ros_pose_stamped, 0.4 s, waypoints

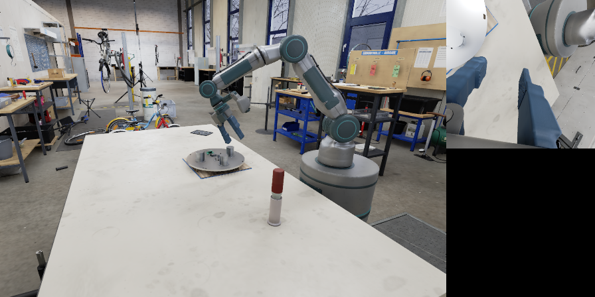R 454 -155 208, -50 29 -82, -46 71 53, 60. Base. Camera 952 808 530, -37 -87 -33, -92 39 1
pose: {position: {x: 0.4545, y: -0.1549, z: 0.2083}, orientation: {x: 0.304, y: -0.903, z: -0.227, w: 0.199}}
gripper: {position: 0.0605}
base: {forward: 0.0000, left: 0.0000, turn_left: 0.000}

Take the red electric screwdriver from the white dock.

pose: {position: {x: 0.4734, y: -0.0685, z: 0.2059}, orientation: {x: 0.506, y: -0.810, z: -0.278, w: 0.106}}
gripper: {position: 0.0611}
base: {forward: 0.0001, left: 0.0000, turn_left: 0.000}
